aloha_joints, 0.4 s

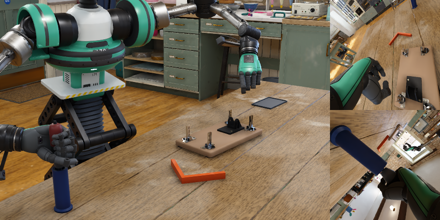R joints 41 57 -28 64 -35 60 -4, 646 -380 162, 96 26 -8, -27 95 -14, 0, tips 35 63 103, 20 37 70, 5 35 69, -9 31 65, -22 30 63. L joints -43 112 40 94 127 -44 -40, 541 322 168, 0 0 -100, -69 72 0, 5, tips 17 -33 106, 18 -61 108, 6 -44 74, -10 -40 66, -22 -39 60. Torso joints 223. Base. Camera 1553 -808 594, -75 58 -31, 61 79 -1
[-0.751, 1.962, 0.693, 1.645, 2.211, -0.767, -0.696, 0.05, 0.017, -0.033, 0.106, 0.018, -0.061, 0.108, 0.006, -0.044, 0.074, -0.010, -0.040, 0.066, -0.022, -0.039, 0.060, 0.718, 0.991, -0.496, 1.113, -0.619, 1.040, -0.071, 0.00, 0.035, 0.063, 0.103, 0.020, 0.037, 0.070, 0.005, 0.035, 0.069, -0.009, 0.031, 0.065, -0.022, 0.030, 0.063, 0.223, 0.000, 0.000, 0.000]

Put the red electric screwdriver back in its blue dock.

[-0.750, 1.961, 0.692, 1.646, 2.210, -0.767, -0.696, 0.04, 0.017, -0.032, 0.106, 0.018, -0.061, 0.108, 0.007, -0.044, 0.073, -0.010, -0.040, 0.066, -0.022, -0.039, 0.060, 0.717, 0.981, -0.501, 1.100, -0.623, 1.042, -0.079, 0.00, 0.035, 0.065, 0.102, 0.021, 0.044, 0.055, 0.005, 0.042, 0.057, -0.010, 0.042, 0.056, -0.022, 0.040, 0.049, 0.223, 0.000, 0.000, 0.000]
